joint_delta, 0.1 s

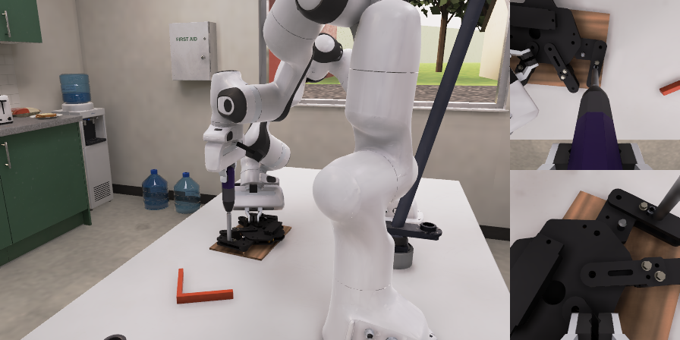R joints -22 39 53 139 44 17 51, 430 -38 56, -23 63 -74, 94 34 0, 5. L joints 24 -4 10 139 0 44 34, 459 91 234, 2 0 -100, 0 100 0, 34. Camera 18 1080 545, 33 -91 -26, -94 -34 -1

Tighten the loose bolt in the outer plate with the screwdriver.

R503505497499500497499502 L500500500501502498498490
